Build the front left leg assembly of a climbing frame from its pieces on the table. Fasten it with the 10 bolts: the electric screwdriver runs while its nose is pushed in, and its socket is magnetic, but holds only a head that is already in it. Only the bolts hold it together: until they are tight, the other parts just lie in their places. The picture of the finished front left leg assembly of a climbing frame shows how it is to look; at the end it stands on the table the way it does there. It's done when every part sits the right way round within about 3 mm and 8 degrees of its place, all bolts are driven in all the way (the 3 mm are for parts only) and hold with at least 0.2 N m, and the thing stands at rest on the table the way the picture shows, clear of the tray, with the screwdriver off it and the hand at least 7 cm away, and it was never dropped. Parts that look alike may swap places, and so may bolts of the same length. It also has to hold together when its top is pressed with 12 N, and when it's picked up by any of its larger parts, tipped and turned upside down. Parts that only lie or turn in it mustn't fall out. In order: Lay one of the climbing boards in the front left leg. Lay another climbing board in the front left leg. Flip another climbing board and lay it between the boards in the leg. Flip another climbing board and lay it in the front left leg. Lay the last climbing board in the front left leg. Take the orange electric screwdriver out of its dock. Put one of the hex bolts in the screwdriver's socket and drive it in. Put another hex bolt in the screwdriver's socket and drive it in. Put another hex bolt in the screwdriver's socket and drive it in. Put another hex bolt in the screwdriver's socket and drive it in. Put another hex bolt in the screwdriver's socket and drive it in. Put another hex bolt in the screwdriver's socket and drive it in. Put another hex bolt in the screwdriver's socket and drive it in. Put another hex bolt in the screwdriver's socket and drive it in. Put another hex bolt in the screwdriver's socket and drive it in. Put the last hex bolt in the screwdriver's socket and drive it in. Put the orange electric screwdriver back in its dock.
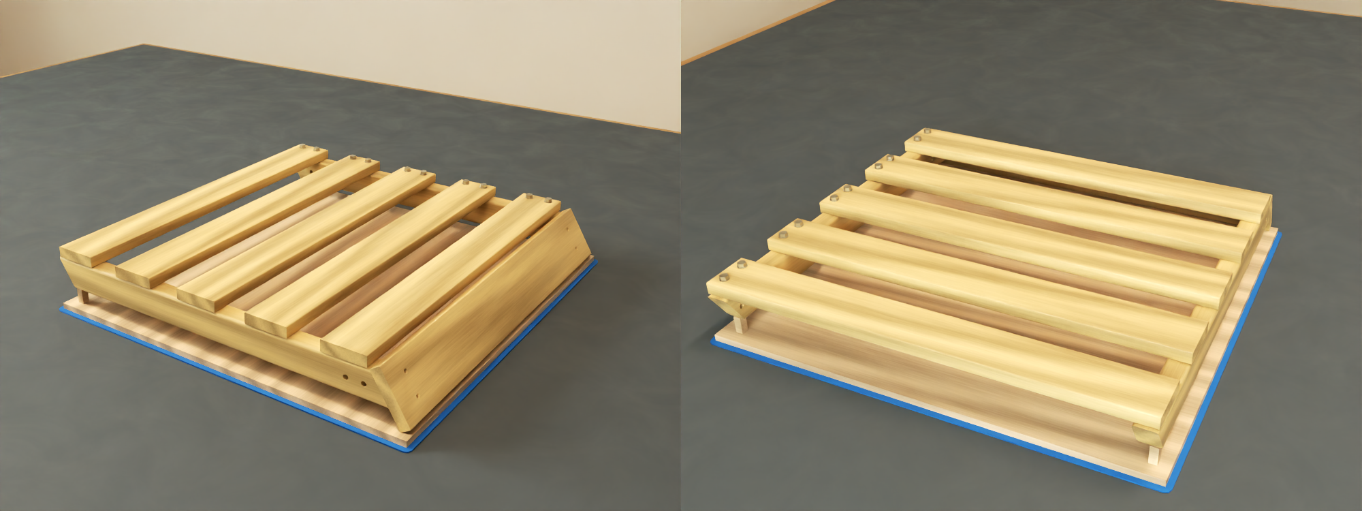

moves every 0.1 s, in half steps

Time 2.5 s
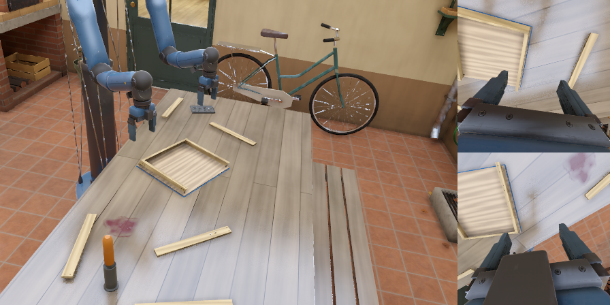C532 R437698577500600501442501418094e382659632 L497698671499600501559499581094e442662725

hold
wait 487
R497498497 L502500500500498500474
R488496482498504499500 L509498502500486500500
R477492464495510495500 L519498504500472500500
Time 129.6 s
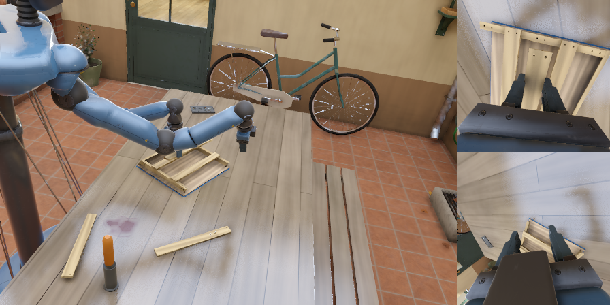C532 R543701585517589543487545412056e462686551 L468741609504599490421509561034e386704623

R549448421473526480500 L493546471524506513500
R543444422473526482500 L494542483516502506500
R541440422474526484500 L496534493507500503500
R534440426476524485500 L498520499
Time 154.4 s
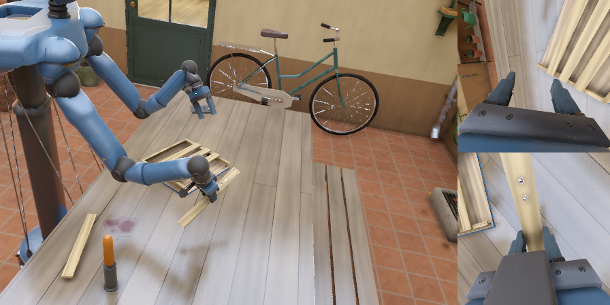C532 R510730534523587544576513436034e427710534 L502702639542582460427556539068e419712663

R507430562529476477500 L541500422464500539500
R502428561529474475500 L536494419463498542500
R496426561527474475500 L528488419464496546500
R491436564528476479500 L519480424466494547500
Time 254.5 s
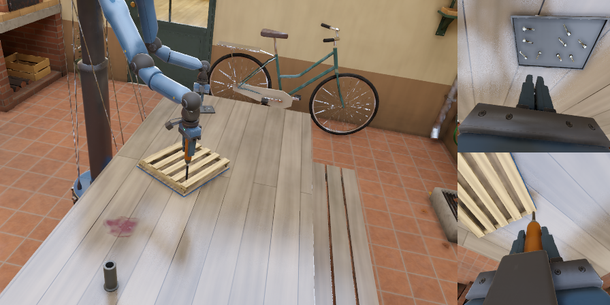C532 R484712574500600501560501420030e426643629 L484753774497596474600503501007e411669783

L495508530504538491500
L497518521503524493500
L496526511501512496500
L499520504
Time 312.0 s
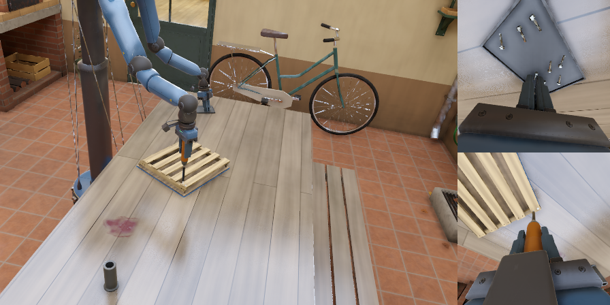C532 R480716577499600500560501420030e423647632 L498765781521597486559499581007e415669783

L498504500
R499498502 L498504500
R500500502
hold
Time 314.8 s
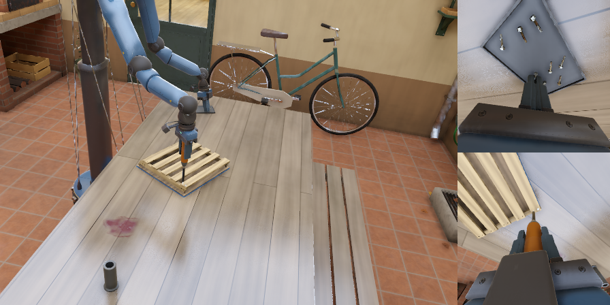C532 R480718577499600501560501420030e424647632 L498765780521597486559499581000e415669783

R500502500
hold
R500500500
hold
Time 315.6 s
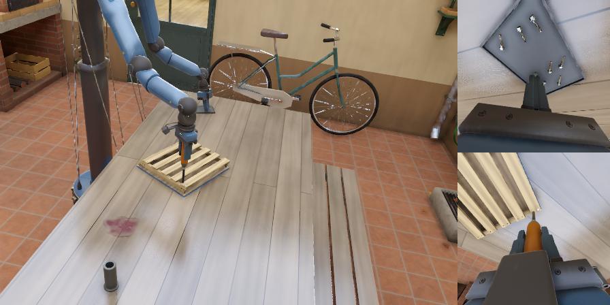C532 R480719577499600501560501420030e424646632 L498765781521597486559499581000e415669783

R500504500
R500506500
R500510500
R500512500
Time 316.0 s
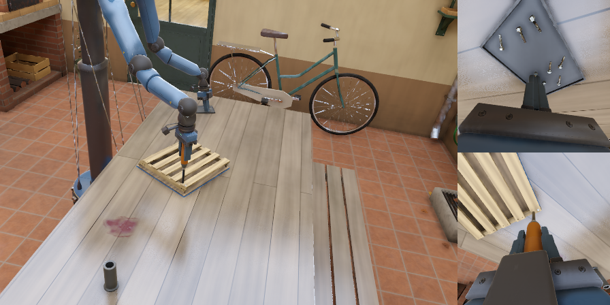C532 R480719577499600501560501420030e424646631 L498765781521597486559499581000e415669783

R500510500
hold
hold
hold
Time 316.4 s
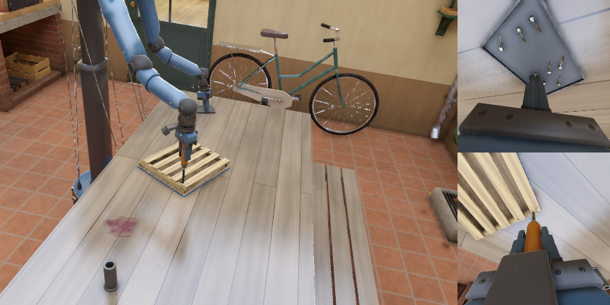C532 R480720577499600501560501420030e424645631 L498765781521597486559499581000e415669783

hold
hold
hold
hold
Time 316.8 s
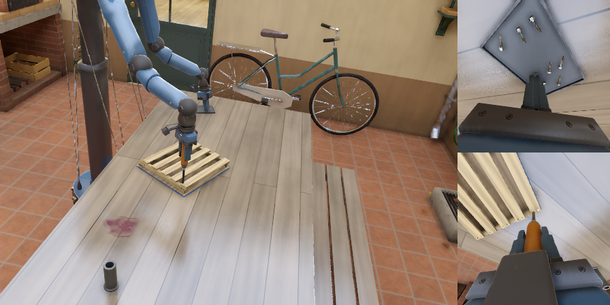C532 R480720577499600501560501420030e424646631 L498765781521597486559499581000e415669783

hold
hold
hold
hold
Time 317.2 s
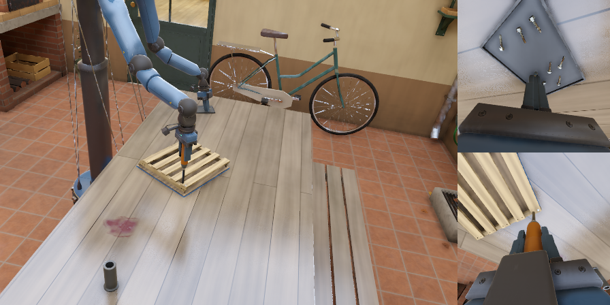C532 R480720577499600501560501420030e424646631 L498765781521597486559499581000e415669783

hold
L500504500
hold
L500504500500500500514
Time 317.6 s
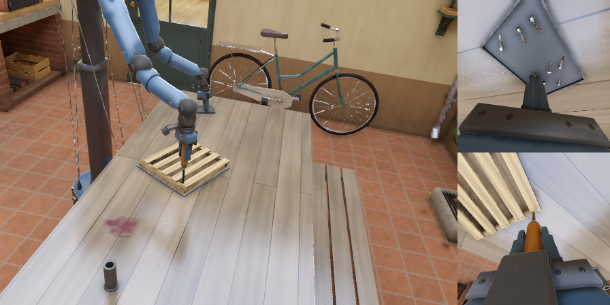C532 R480720577499600501560501420030e424646631 L498765781521597486559499581000e415669783

R500508500 L500504500500500500509
R500510500
R500512500
hold
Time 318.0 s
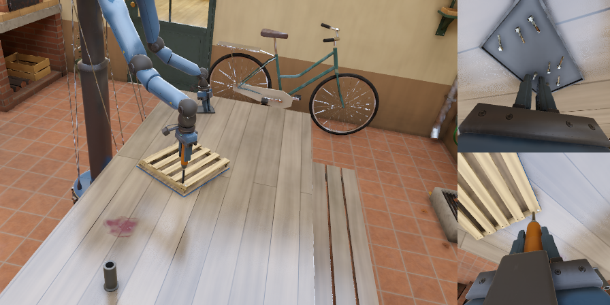C532 R480720577499600501560501420030e425645631 L498765781521597486559499581014e415669783

R500512500 L497494497
R500514500 L500480500
L502468500
R498512500498500499500 L502468500
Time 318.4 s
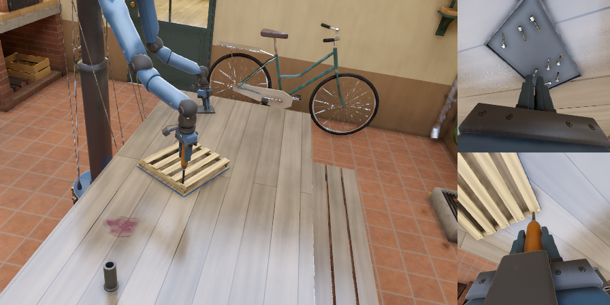C532 R480721577499600501560501420030e425645630 L497761781521597486559499581008e413669783

L500480498
hold
hold
hold
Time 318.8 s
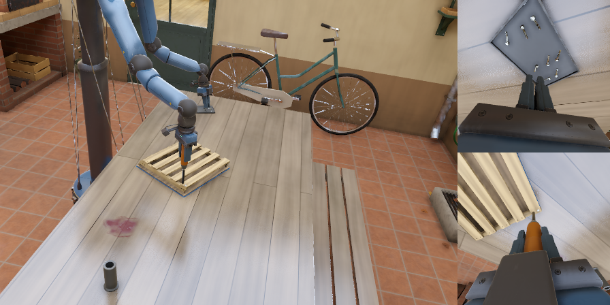C532 R480721577499600500560501420030e424645631 L497758781521597486559499581008e411669783

R500510500
hold
hold
hold
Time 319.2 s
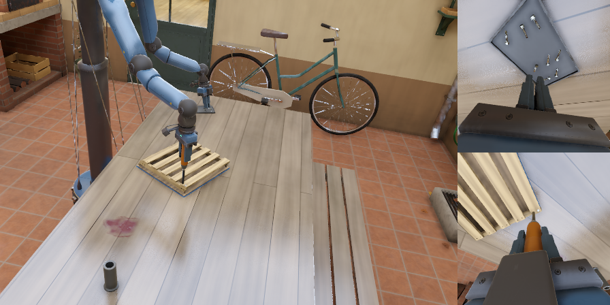C532 R480721577499600500560501420030e424645631 L497758781521597486559499581008e411669783

hold
hold
hold
hold
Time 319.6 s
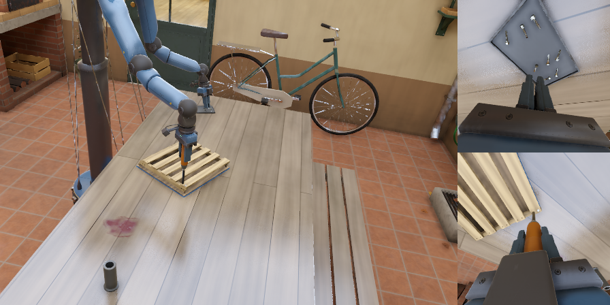C532 R480721577499600500560501420030e424646631 L497758781521597486559499581008e411669783

hold
hold
hold
hold
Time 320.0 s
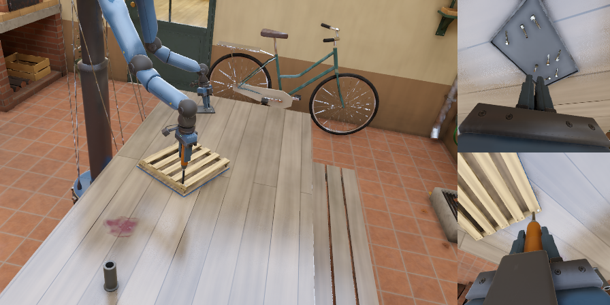C532 R480721577499600500560501420030e424646631 L497758781521597486559499581008e411669783

hold
hold
hold
hold
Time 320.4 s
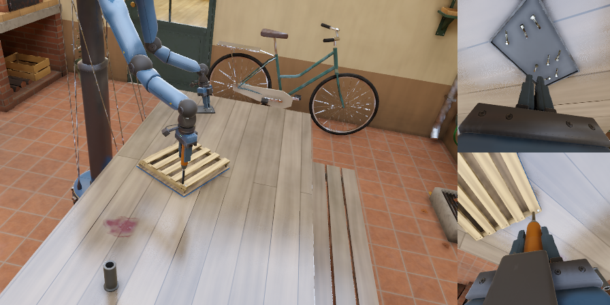C532 R480721577499600500560501420030e424646631 L497758781521597486559499581008e411669783

hold
hold
hold
hold
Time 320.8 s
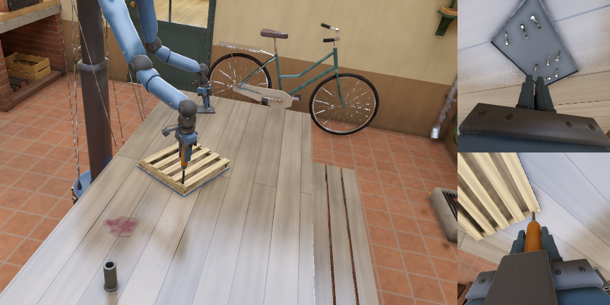C532 R480721577499600500560501420030e424646631 L497758781521597486559499581008e411669783

hold
hold
hold
hold
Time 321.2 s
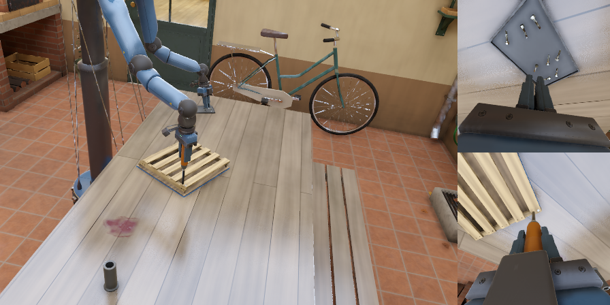C532 R480721577499600500561501421030e424646631 L497758781521597486559499581008e411669783

hold
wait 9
R500506500
R500502500
R500496500
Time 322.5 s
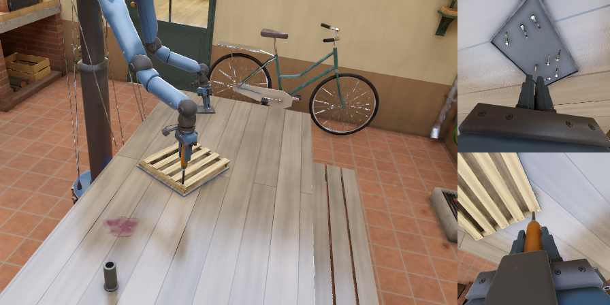C532 R480721577499600500560501420030e424646631 L497758781521597486559499581008e411669783

R500492500
R500482500 L500498500
R500466500
R498460500
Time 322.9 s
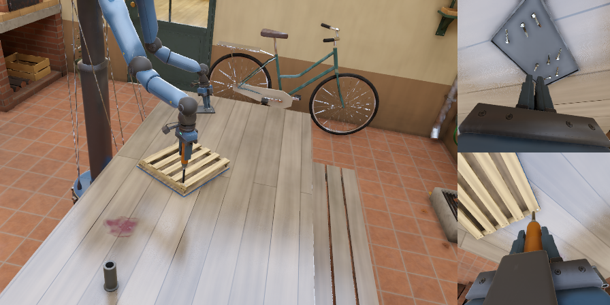C532 R480717576499600500560500420030e423647632 L498758781521597486559499581008e411669783

R499466502
R500472500
R500480500
R500488500
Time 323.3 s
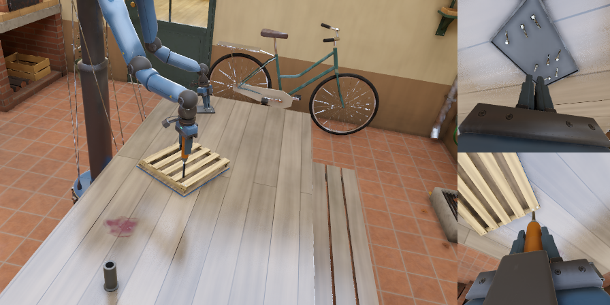C532 R480711577499600500560500420030e423647633 L497758781521597486559499581008e411669783

hold
hold
hold
hold
hold
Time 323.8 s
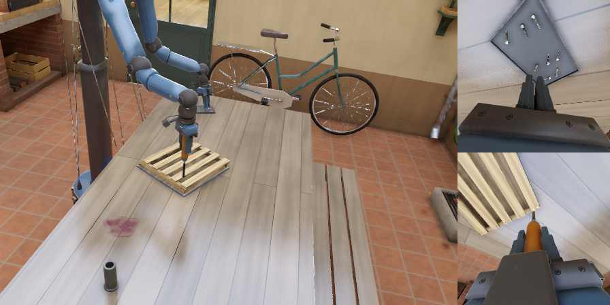C532 R480711577499600500560500420030e423647633 L497758781521597486559499581008e411669783

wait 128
L500500500
L498510500500506500500
L499520502500512500500
L499526502500510500500
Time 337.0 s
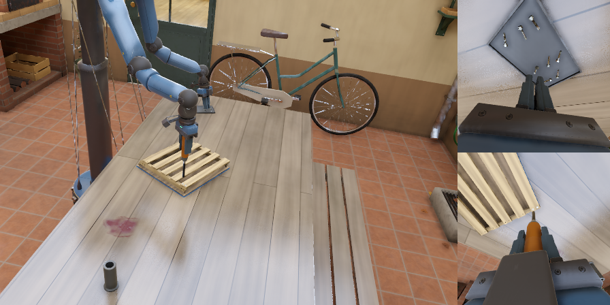C532 R480711577499600500560500420030e423647633 L497761781520597485562499578008e413669783

L499526502
L498518500
L500510500
hold
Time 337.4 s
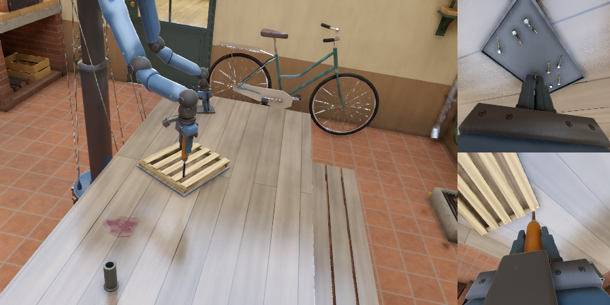C532 R480711577499600500560500420030e423647633 L497765781520597485564499577008e415669783

L500504500500500500492
hold
hold
hold
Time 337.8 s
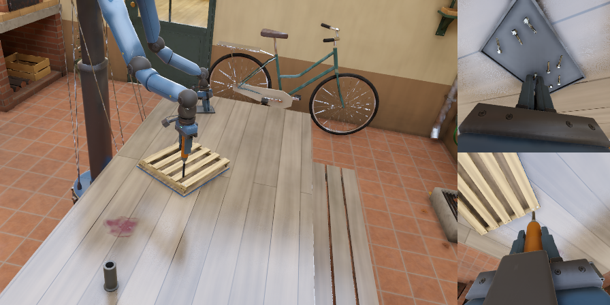C532 R480711577499600500560500420030e423647633 L497765781520597485564499577008e416668783

hold
hold
hold
hold
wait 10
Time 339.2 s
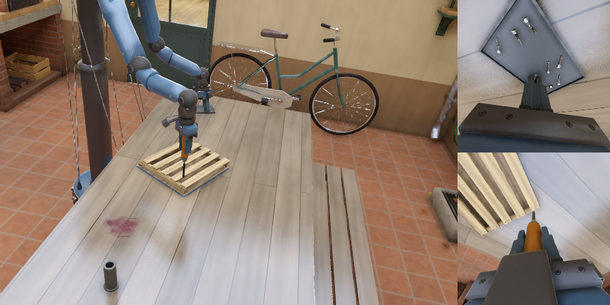C532 R480711577499600500560500420030e423647633 L497765781520597485564499577002e416668783

R501498506502502500500 L498498500
R502502526507508496500 L498478499
R502504551513516493500 L501456496498498500500
R501506580518524490500 L502450489497492503500
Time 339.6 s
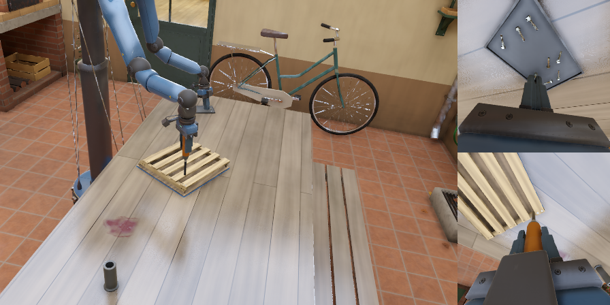C532 R481712582502600505555503417030e421650635 L498760780520597485563499578002e413669783

R497504601524528488500 L499458478493482506500
R491500611529528491500 L500474455486466510500
R489498611529528493500 L501490436480454513500
R491498611528526495500 L499498428479448515500
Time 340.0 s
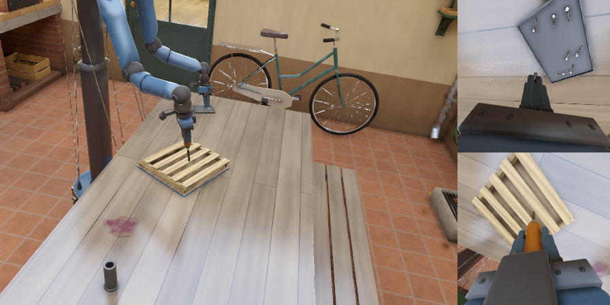C532 R479712605512597522537516408030e412659646 L498754771518596480543511590002e411669782

R495500610528522497500 L497500427479446517500
R503506606525518502500 L495498425480446519500
R505514606524516505500 L490496424480446521500
R503514606522516507500 L486498425481446523500
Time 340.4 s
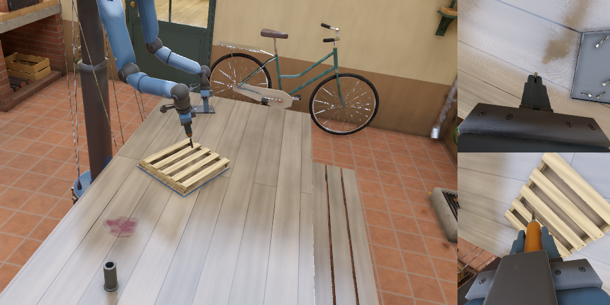C532 R479714629516591538523534409030e406664655 L497754755514595473501528596002e413669780

R497512608522516507500 L482498426481446525500
R491510609523514509500 L481496428482448527500
R485508610523514511500 L479496429484448528500
R480506607524514513500 L475496430487448530500
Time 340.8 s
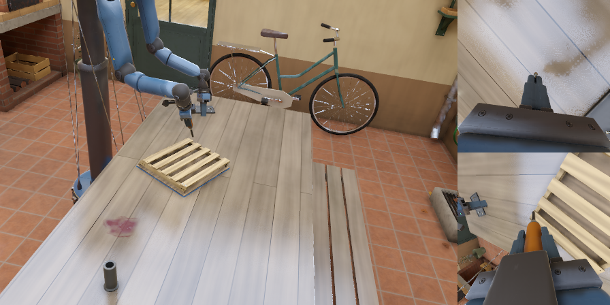C532 R478716650515586549511547413030e399667664 L493754741508594466463535586002e415669777

R477504604524514515500 L471496429487448530500
R476504596522514515500 L469496431489448531500
R474504582518512514500 L468496434491448533500
R483506558513506509500 L464496435491450533500
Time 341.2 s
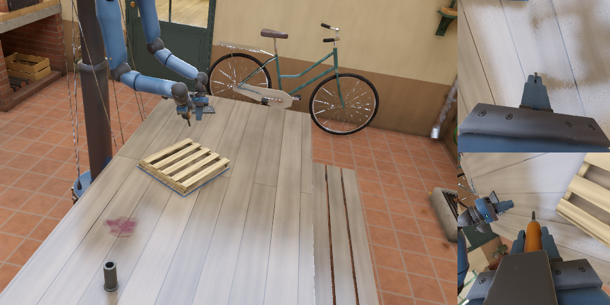C532 R472718673511578561494562422030e392669670 L486753724501591459422526556002e416668774

R490508537507502504500 L462494435494452534500
L463494441496454534500
L470494450496460528500
R502498500502500500500 L475496465499472521500
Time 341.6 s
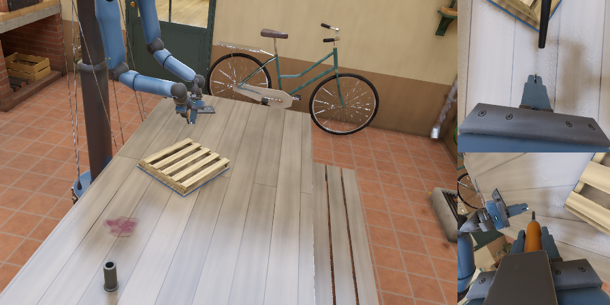C532 R471719678510577563492564424030e390670671 L479753712494589455405508529002e416668771

L483498479499482515500
L492500492
R498498500
L500498500
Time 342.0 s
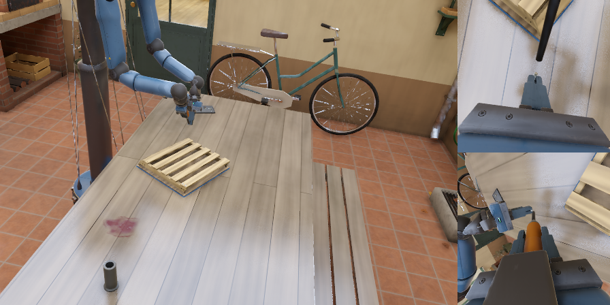C532 R471719678510576564492565424030e391670671 L476752708492588454402500518002e416668771

hold
hold
hold
hold
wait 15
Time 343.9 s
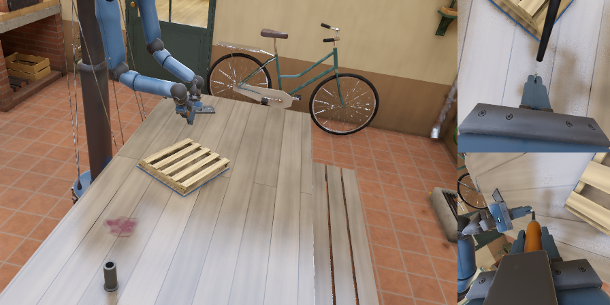C532 R471719678510576564492565424030e390670671 L476752708492588454402500518002e416668771

R501500504
R501502514
R503506522
R503510520
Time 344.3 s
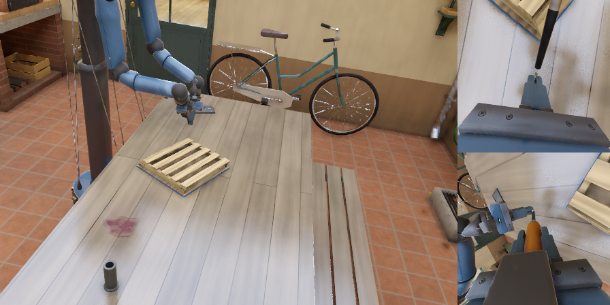C532 R472720681510576564492565424030e390670671 L476752708492588454402500518002e416668771

R501510512
R499506506
R501502504 L500498500
R501500504
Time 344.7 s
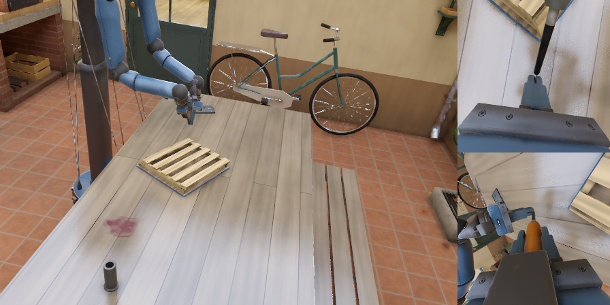C532 R472722683510576564492565424030e390670671 L476752708492588454402500518002e416668771

hold
R498500500
hold
R500500498
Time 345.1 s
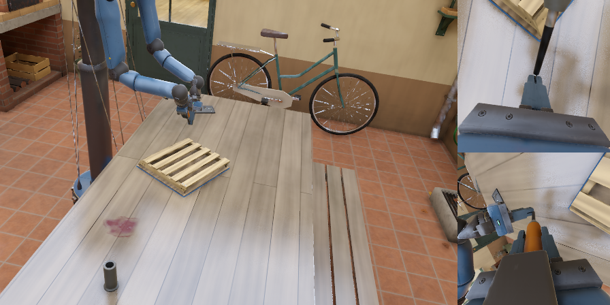C532 R472723683510576564492565424030e390670671 L476752708492588454402500518002e416668771

R502500500
R502498501
hold
R499496502
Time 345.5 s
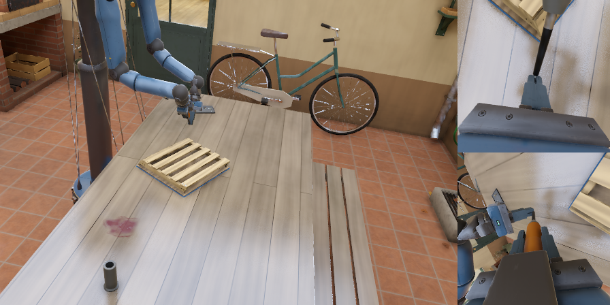C532 R472723683510576564492565424030e390670671 L476752708492588454402500518002e416668771

R496496501
R496498499
R497500497500504502500
R500500498502510510500 L500500502500498500500
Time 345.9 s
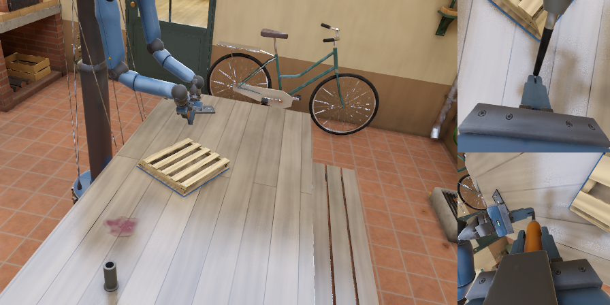C532 R472723683511576564490565425030e389670672 L476752708492588454402500518002e416668771

R502498500499506506500 L500500502
R500498500498488490500
R498498500496480484500
R498498500499494496500
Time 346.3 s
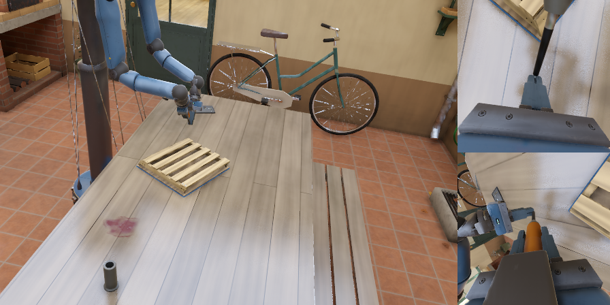C532 R472723684510576564497565424030e390670672 L476752708492588454401500517002e416668771

R500498500499508506500
hold
R500498498500502502500
hold
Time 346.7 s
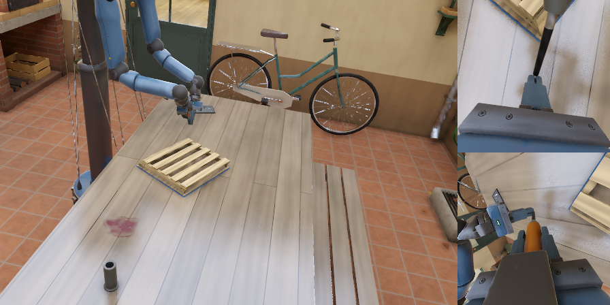C532 R472723684510576564492565425030e390670671 L476752708492588454401500517002e416668771

hold
R500498500498500500500
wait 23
L498500500500500500514
L498500500500500500507
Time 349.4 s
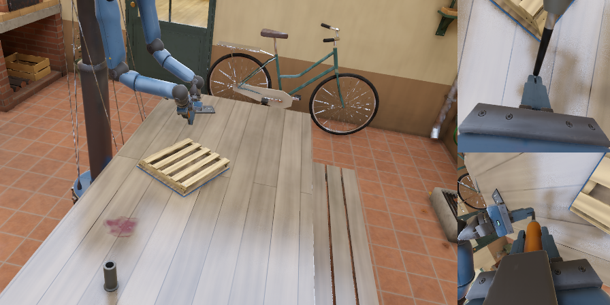C532 R472723684510576564492565424030e390670671 L476752708492588454401500517002e416668771

hold
hold
hold
R498498500
